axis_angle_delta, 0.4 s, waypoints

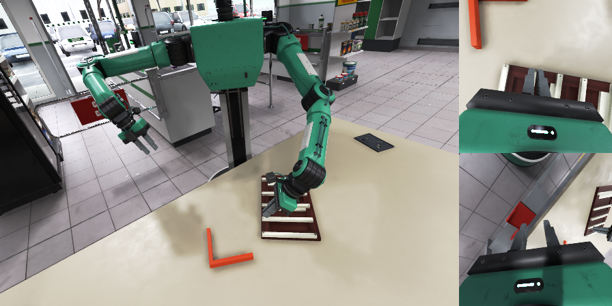R 483 -357 189, 0 41 -91, 0 91 41, 33. L 740 76 49, -8 -58 -81, -99 12 1, 6. Base. Camera 1260 6 643, -84 -5 -55, 1 99 -11

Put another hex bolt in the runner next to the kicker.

left position: 0.2 -0.1 -0.5; rotation: 0.72 -0.42 0.55 0.1; gripper: 0.6
